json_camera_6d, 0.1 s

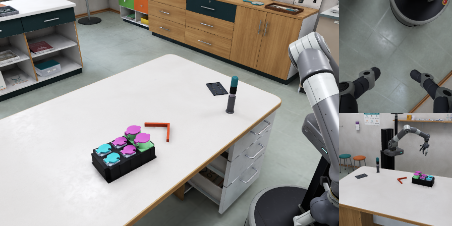R 436 358 835, 3 79 61, 99 8 -15, 62, tips 0 -44 176, 30 125 156, 0 42 178, -30 125 157. Base. Camera 915, 1 -82 -57
{"arm": {"position": [0.436, 0.358, 0.835], "rotation": [0.170, -0.608, 0.776, 0.985, 0.083, -0.150], "gripper": 0.062, "thumb": [0.000, -0.044, 0.176], "index": [0.030, 0.125, 0.156], "middle": [0.000, 0.042, 0.178], "ring": [-0.030, 0.125, 0.157]}, "base": [0.000, 0.000, 0.000]}

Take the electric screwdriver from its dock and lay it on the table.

{"arm": {"position": [0.434, 0.357, 0.836], "rotation": [0.178, -0.607, 0.775, 0.984, 0.088, -0.157], "gripper": 0.063, "thumb": [0.000, -0.044, 0.176], "index": [0.030, 0.124, 0.157], "middle": [0.000, 0.042, 0.178], "ring": [-0.030, 0.125, 0.156]}, "base": [0.008, 0.000, -0.128]}
